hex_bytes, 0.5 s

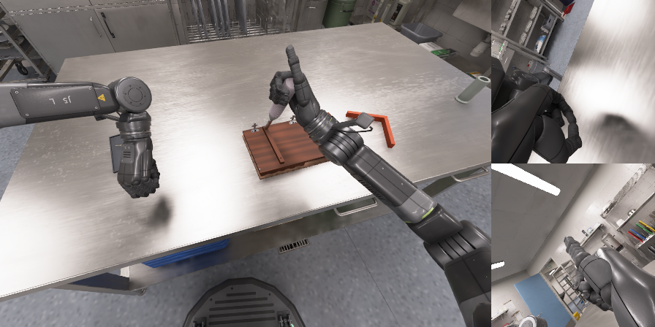R 35 243 374, -98 -20 -2, 7 -45 89, 0, tips 66 95 80, 22 34 66, 5 30 60, -11 28 56, -27 36 70. L -227 452 242, 25 97 -5, 24 -1 97, 0, tips 17 -39 106, 19 -52 108, 6 -43 71, -10 -40 63, -21 -39 57. Base. Camera 487, 1 82 58, 100 -1 0

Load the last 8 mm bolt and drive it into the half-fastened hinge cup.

92A8D88877FB7D584BFFF80080080080080080080080080080080080080080080075D7FF7A371547D5E5FFF800800800800800800800800800800800800800800800800800800
